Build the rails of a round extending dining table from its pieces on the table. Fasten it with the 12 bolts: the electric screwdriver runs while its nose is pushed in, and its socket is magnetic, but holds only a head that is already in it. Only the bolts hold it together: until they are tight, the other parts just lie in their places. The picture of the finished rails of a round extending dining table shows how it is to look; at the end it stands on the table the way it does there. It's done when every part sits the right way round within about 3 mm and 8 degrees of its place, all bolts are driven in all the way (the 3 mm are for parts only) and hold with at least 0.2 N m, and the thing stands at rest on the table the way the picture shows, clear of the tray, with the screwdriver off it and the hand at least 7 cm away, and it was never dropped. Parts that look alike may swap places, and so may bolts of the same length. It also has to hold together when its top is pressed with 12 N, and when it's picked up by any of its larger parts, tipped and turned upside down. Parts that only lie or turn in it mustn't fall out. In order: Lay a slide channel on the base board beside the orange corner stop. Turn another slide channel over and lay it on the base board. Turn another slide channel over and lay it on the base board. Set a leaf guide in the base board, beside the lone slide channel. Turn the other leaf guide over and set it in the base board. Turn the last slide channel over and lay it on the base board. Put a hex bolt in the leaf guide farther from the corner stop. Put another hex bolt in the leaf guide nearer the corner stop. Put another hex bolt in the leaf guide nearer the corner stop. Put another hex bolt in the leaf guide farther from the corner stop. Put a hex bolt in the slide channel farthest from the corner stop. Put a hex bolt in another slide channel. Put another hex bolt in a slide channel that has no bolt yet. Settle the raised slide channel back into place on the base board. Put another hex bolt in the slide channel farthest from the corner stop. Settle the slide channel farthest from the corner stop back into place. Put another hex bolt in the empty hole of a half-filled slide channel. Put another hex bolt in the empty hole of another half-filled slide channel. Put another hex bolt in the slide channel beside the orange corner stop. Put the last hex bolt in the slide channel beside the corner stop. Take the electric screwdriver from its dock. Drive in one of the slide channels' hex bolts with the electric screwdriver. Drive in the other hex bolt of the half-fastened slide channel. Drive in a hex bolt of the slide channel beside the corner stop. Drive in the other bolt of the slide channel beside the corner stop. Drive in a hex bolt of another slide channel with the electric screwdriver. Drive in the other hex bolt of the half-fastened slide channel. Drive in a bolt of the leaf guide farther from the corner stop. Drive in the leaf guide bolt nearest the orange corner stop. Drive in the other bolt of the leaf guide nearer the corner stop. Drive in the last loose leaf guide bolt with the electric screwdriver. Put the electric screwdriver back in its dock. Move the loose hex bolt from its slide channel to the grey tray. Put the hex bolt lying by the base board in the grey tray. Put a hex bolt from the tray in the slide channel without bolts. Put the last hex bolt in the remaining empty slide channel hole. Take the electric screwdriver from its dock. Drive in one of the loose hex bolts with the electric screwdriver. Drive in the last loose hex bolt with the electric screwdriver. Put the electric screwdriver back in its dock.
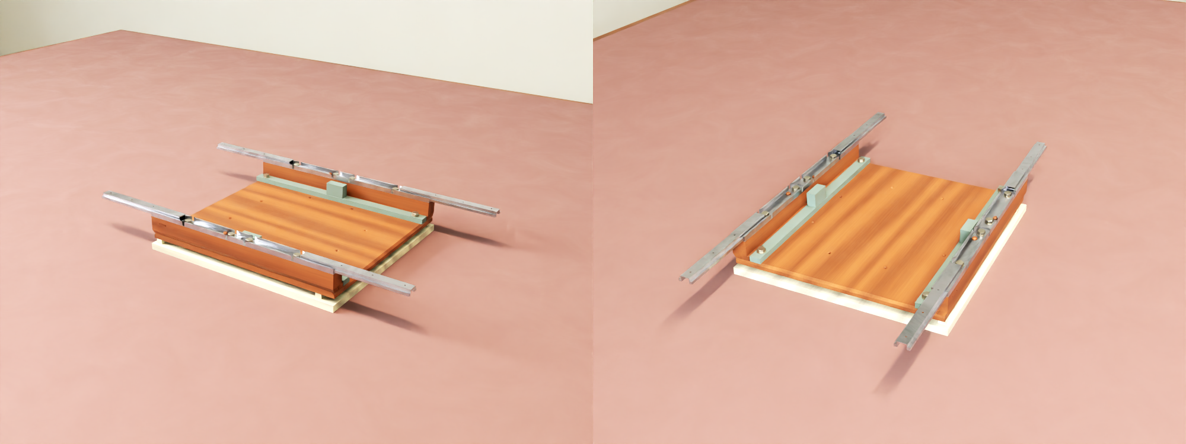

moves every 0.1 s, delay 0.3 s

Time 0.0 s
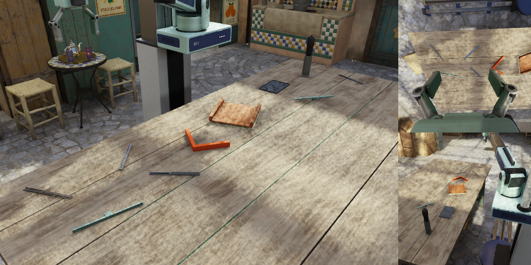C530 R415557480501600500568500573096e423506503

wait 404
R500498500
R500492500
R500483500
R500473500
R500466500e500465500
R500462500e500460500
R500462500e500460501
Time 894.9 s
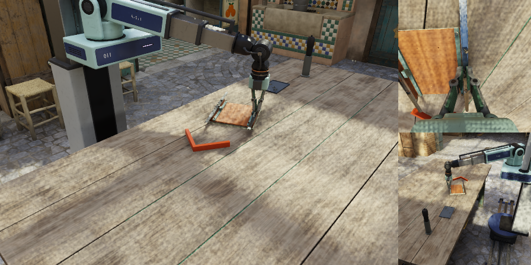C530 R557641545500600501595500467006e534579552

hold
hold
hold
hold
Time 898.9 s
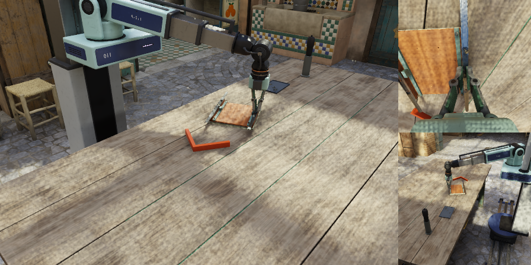C530 R557641545500600501595500467007e534579552

hold
hold
hold
hold
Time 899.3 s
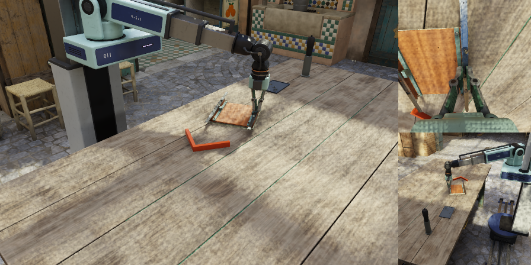C530 R557641545500600501595500467007e534579552

hold
hold
hold
hold
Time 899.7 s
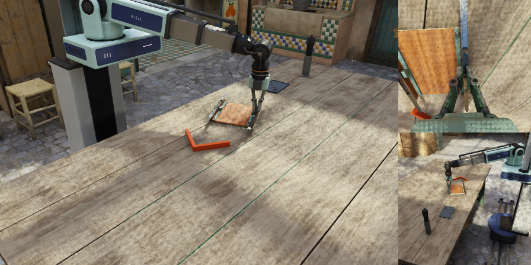C530 R557641545500600501595500467007e534579552

hold
hold
hold
hold
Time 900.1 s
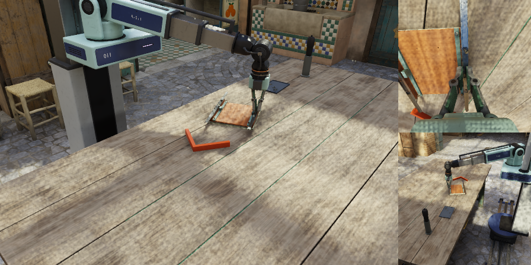C530 R557641545500600501595500467007e534579552

hold
hold
hold
hold
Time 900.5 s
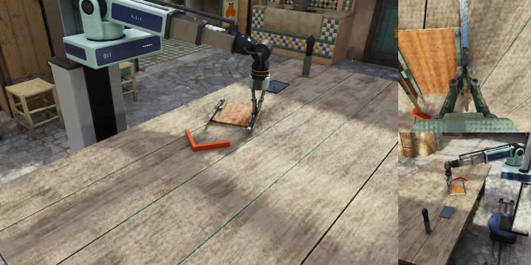C530 R557641545500600501595500467007e534579552

hold
hold
hold
hold
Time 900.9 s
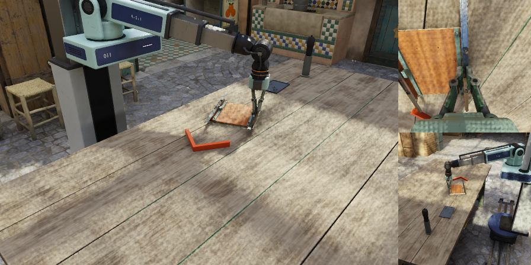C530 R557641545500600501595500467007e534579552

hold
hold
hold
hold
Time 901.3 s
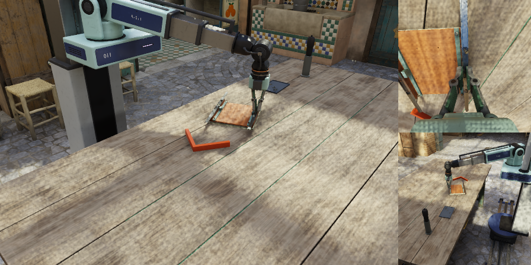C530 R557641545500600501595500467007e534579552

hold
hold
hold
hold
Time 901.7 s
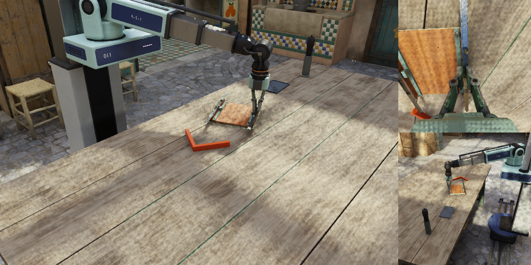C530 R557641545500600501595500467007e534579552

hold
hold
hold
hold
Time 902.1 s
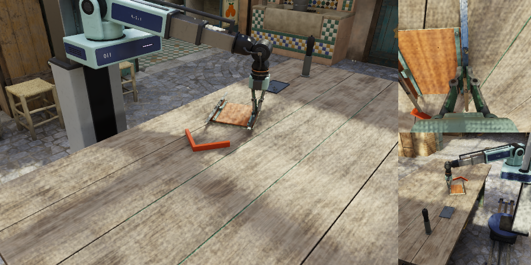C530 R557641545500600501595500467007e534579552

hold
hold
hold
hold
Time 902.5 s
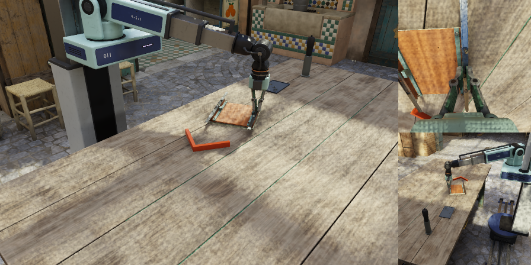C530 R557641545500600501595500467007e534579552

hold
hold
hold
hold
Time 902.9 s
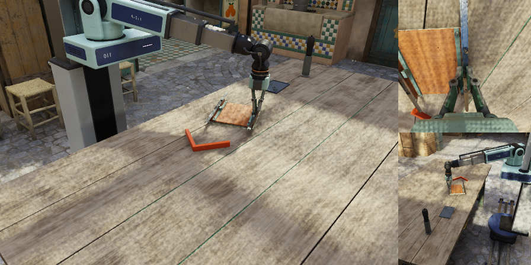C530 R557641545500600501595500467007e534579552

hold
hold
hold
hold
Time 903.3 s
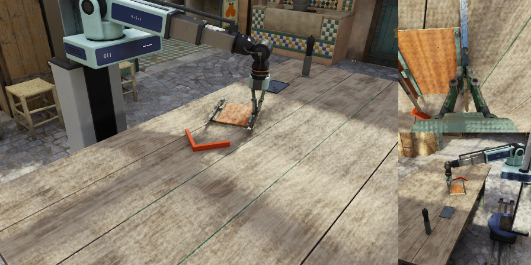C530 R557641545500600501595500467007e534579552

hold
hold
hold
hold
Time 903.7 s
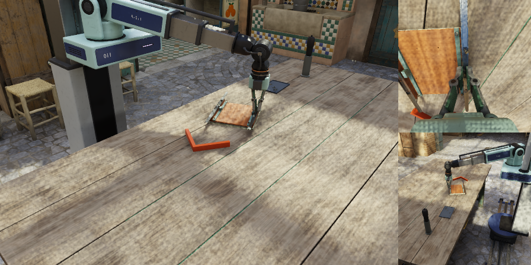C530 R557641545500600501595500467007e534579552

hold
hold
hold
hold
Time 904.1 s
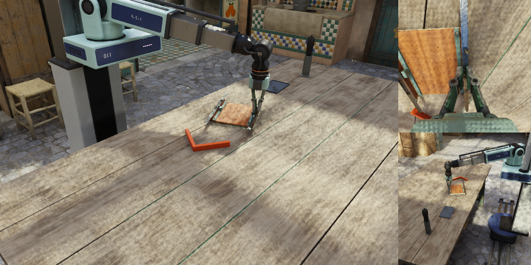C530 R557641545500600501595500467007e534579552

hold
hold
hold
hold
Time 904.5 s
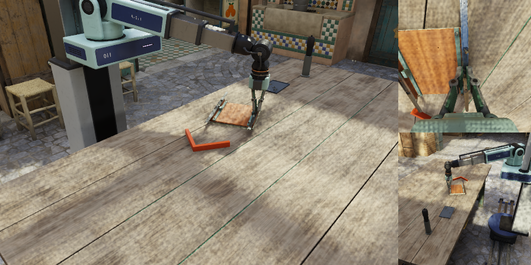C530 R557641545500600501595500467007e534579552

hold
hold
hold
hold
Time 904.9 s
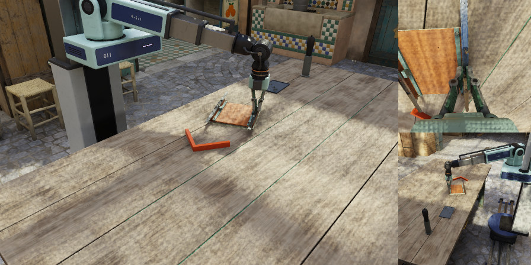C530 R557641545500600501595500467007e534579552

hold
hold
hold
hold
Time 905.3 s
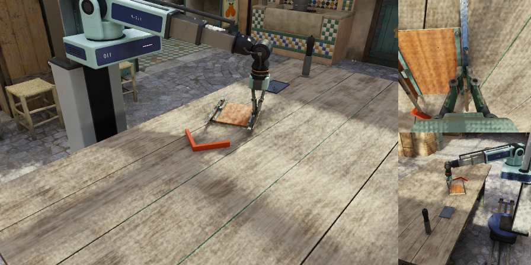C530 R557641545500600501595500467007e534579552

hold
hold
hold
hold
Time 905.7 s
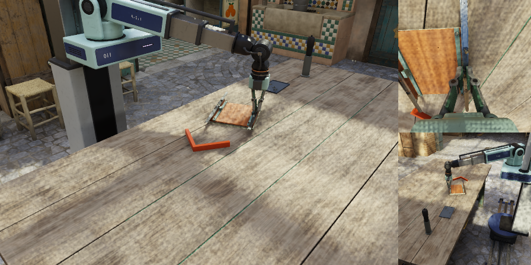C530 R557641545500600501595500467007e534579552

hold
hold
hold
hold
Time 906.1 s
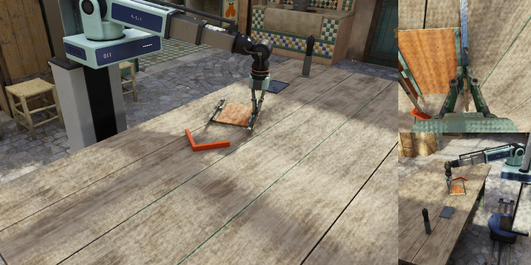C530 R557641545500600501595500467007e534579552

hold
hold
hold
hold
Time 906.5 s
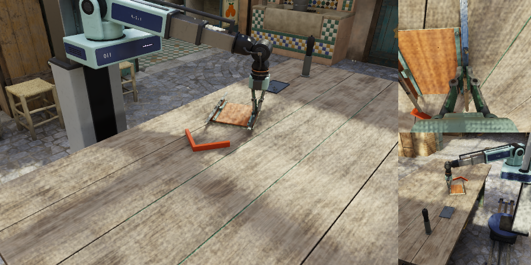C530 R557641545500600501595500467007e534579552

hold
hold
hold
hold
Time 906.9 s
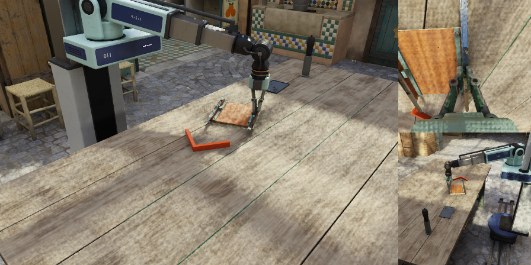C530 R557641545500600501595500467007e534579552

hold
hold
hold
hold
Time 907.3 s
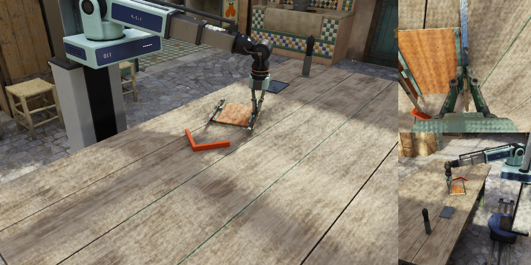C530 R557641545500600501595500467007e534579552

hold
hold
hold
hold
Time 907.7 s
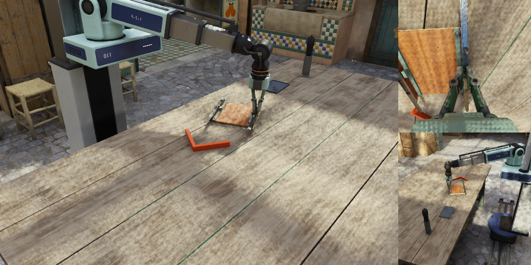C530 R557641545500600501595500467007e534579552

hold
hold
hold
hold
